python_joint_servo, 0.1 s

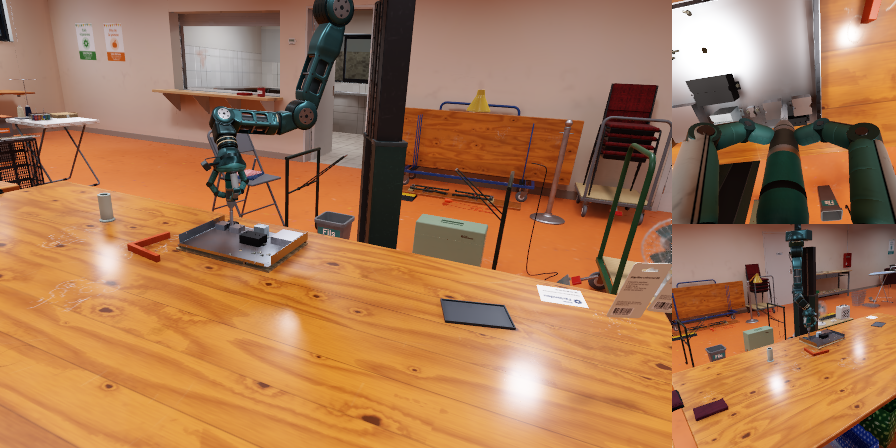R joints -22 12 82 40 -93 94, 395 205 117, -1 -1 -100, 37 -93 0, 24, tips 0 -21 136, 18 10 134, -16 9 132. Torso joints 815. Base. Camera 231 1474 494, -12 -93 -34, -99 11 5
arm.servo_j([-0.390, 0.214, 1.431, 0.696, -1.624, 1.637])
arm.gripper.move(0.024)
arm.move_thumb(0.000, -0.021, 0.136)
arm.move_index(0.018, 0.010, 0.134)
arm.move_middle(-0.016, 0.009, 0.132)
torso.move(0.815)
base.move(0.000, 0.000, 0.000)

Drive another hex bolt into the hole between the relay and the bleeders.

arm.servo_j([-0.389, 0.212, 1.435, 0.698, -1.622, 1.636])
arm.gripper.move(0.010)
arm.move_thumb(0.000, -0.010, 0.127)
arm.move_index(0.004, -0.001, 0.122)
arm.move_middle(-0.002, 0.003, 0.123)
